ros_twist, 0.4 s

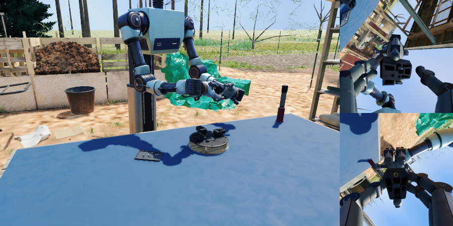R 492 -13 1003, -1 97 -26, -79 15 60, 32, tips 0 -24 145, 12 26 146, -12 23 146. L 494 3 1002, 0 -97 26, 62 20 76, 72, tips 0 45 145, 12 -44 147, -12 -44 147. Base. Camera 1095 -1095 1289, -62 72 -32, 76 65 0

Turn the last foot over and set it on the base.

right_twist: {linear: {x: 0.000, y: -0.013, z: 0.002}, angular: {x: 0.00, y: 0.00, z: 0.00}}
right_gripper: {position: 0.017}
right_thumb: {thumb_x: 0.000, thumb_y: 0.000, thumb_z: 0.000}
right_index: {index_x: 0.000, index_y: 0.000, index_z: 0.000}
right_middle: {middle_x: 0.000, middle_y: 0.000, middle_z: 0.000}
left_twist: {linear: {x: 0.007, y: 0.089, z: -0.033}, angular: {x: 0.14, y: -0.32, z: 0.07}}
left_gripper: {position: 0.057}
left_thumb: {thumb_x: 0.000, thumb_y: -0.029, thumb_z: 0.000}
left_index: {index_x: 0.000, index_y: 0.022, index_z: 0.000}
left_middle: {middle_x: 0.000, middle_y: 0.022, middle_z: 0.000}
cmd_vel: {linear: {x: 0.000, y: 0.000}, angular: {z: 0.000}}
